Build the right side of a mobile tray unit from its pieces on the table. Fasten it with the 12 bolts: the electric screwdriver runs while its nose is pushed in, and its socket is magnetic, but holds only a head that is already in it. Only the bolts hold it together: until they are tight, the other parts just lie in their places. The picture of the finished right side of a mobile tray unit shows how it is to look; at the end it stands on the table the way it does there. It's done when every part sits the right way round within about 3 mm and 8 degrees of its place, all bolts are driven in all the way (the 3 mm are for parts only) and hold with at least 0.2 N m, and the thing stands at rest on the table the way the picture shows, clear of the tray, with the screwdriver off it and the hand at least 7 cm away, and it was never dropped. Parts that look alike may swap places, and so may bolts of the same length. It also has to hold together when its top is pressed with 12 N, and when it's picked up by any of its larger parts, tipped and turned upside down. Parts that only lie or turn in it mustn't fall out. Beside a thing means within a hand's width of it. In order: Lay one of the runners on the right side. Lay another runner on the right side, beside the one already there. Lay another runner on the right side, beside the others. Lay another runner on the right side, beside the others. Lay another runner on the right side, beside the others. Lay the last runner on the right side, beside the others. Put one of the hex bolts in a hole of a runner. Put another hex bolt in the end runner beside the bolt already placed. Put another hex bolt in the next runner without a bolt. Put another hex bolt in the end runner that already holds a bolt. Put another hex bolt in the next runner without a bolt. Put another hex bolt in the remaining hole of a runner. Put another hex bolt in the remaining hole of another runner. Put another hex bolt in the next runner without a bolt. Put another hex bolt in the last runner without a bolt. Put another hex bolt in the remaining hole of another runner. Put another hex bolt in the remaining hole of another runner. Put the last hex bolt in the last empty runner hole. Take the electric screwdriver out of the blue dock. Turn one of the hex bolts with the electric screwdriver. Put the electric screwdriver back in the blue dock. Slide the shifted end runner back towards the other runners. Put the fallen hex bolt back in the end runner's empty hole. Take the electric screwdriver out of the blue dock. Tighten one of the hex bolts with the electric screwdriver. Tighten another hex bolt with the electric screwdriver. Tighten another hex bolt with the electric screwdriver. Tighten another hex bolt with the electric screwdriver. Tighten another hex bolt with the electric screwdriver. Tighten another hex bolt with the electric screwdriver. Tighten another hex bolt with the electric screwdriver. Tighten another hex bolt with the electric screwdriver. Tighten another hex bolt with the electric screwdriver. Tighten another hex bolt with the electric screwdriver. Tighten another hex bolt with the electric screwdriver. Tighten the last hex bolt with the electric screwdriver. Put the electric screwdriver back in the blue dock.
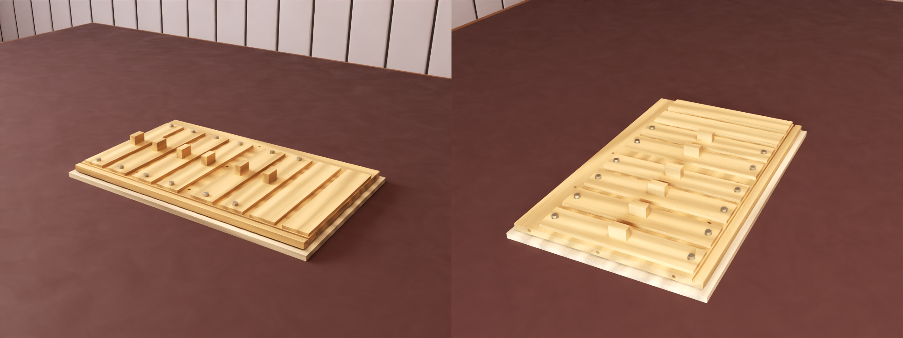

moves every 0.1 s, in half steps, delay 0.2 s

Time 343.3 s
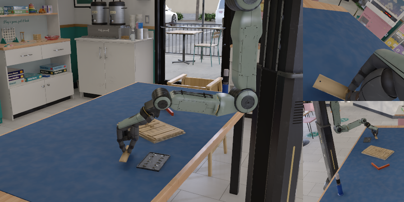C517 R473648574491600498406492532000t519546649i522567650m508554576r487552567e593600583

R529496597502524499500
R531496596502524499500
R532496595502526499500
R535496592502526499500
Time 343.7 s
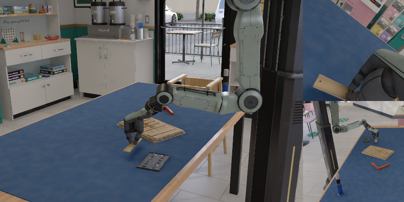C517 R479648596491600499413493550000t519546649i522567650m508554576r487552567e598600581

R539494590502526499500
R540496589504526498500
R542498588504526498500
R543498590502526499500
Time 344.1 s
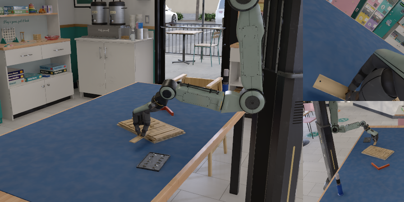C517 R487647616492600500425494566000t519546649i522567650m508554576r487552567e600599578

R544500592501528497500
R541504585501526497500
R536508571502522499500
R528512553502518499500
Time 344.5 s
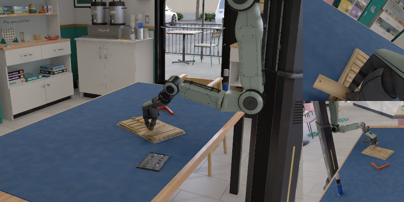C517 R497646636493600501439494579000t519546649i522567650m508554576r487552567e599599574

R517514536502512499500t503519493
R509514520504506498500
R503512507
R500508500
